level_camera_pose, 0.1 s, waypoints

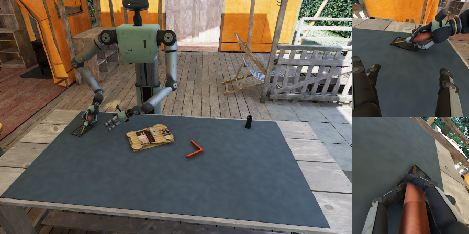R -689 941 1484, -19 50 -85, -82 -55 -14, 27, tips 0 -15 143, 23 -4 145, 0 30 146, -23 -1 145. L -494 899 1447, -90 42 9, 10 0 99, 126, tips 0 76 145, 23 -102 130, 0 -74 147, -23 -102 129. Base. Camera 987, 0 52 86, 100 0 0
R328735621481550415418445486027t500500500i500500500m500500500r500500500 L376725612410542509510500599126t500500500i500500500m500500500r500500500 B500500500

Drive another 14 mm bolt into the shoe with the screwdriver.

R327736621478549415438426474012t500523488i500501500m500467488r500499500 L377725612i500498498 B500499500
